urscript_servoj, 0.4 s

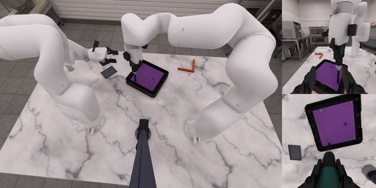R joints 34 11 20 104 -5 66 96, 376 86 225, 0 -1 -100, -65 -76 1, 33. L joints 9 13 -33 137 73 108 -152, 425 219 229, 0 -100 0, -100 0 0, 60. Camera -98 5 787, 44 4 -90, 8 -100 0
servoj([0.6001, 0.1941, 0.3532, 1.8209, -0.0874, 1.1469, 1.6811]) # right
rq_move(159) # right
servoj([0.1598, 0.2326, -0.5727, 2.3840, 1.2818, 1.8830, -2.6552]) # left
rq_move(82) # left

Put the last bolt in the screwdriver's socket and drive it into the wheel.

servoj([0.5973, 0.1862, 0.3528, 1.8544, -0.0835, 1.1111, 1.6787]) # right
rq_move(255) # right
